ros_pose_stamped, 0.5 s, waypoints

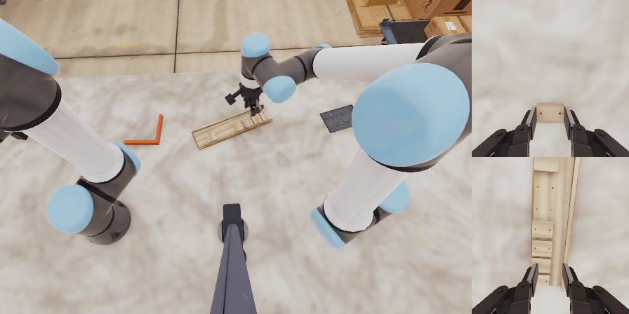R 438 -87 89, 0 0 -100, 91 42 0, 37. L 361 655 72, 0 1 -100, -20 -98 -1, 40. Camera -100 -3 841, 41 -2 -91, -6 -100 0
right_pose: {position: {x: 0.4384, y: -0.0874, z: 0.0887}, orientation: {x: -0.538, y: -0.843, z: 0.001, w: 0.000}}
right_gripper: {position: 0.0374}
left_pose: {position: {x: 0.3605, y: 0.6546, z: 0.0720}, orientation: {x: -0.995, y: 0.100, z: -0.001, w: 0.006}}
left_gripper: {position: 0.0399}

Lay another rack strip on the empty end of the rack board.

right_pose: {position: {x: 0.4883, y: -0.1478, z: 0.0896}, orientation: {x: -0.487, y: -0.873, z: 0.001, w: -0.003}}
right_gripper: {position: 0.0335}
left_pose: {position: {x: 0.3589, y: 0.5291, z: 0.0802}, orientation: {x: -0.976, y: 0.216, z: -0.001, w: 0.001}}
left_gripper: {position: 0.0302}
